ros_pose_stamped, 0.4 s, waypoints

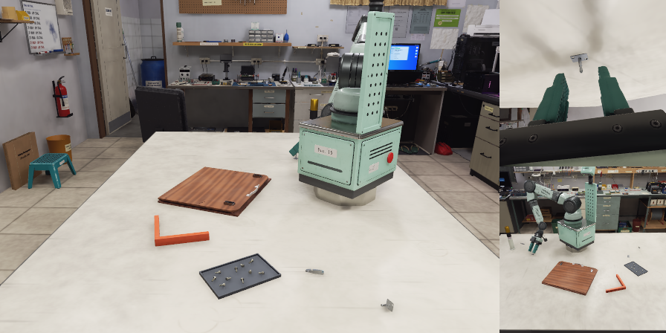R 342 -175 35, 66 15 -74, -22 98 0, 40. Camera -596 1012 487, 67 -66 -33, -70 -72 1
pose: {position: {x: 0.3422, y: -0.1746, z: 0.0354}, orientation: {x: -0.103, y: 0.927, z: 0.039, w: 0.359}}
gripper: {position: 0.0403}

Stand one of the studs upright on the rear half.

pose: {position: {x: 0.3472, y: -0.1751, z: 0.0378}, orientation: {x: -0.069, y: 0.986, z: 0.011, w: 0.151}}
